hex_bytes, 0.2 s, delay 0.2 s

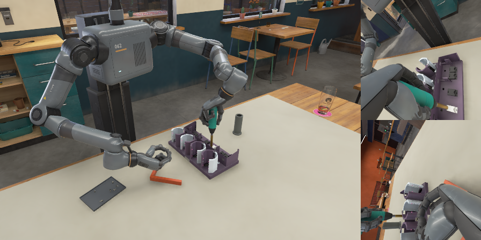R -61 626 809, 64 -7 76, 68 52 -52, 0, tips 17 39 107, 24 51 109, 6 44 68, -13 42 60. L 136 563 924, 9 99 -11, 97 -11 -19, 28, tips 17 -25 123, 26 -70 125, 6 -69 124, -14 -43 56. Base. Camera 731, -1 51 86, 100 1 0

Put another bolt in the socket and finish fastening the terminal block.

800800800800800800FFF8008008008008008008008008008008008007F6809791800800800DED800800800800800800800800800800800800800800800
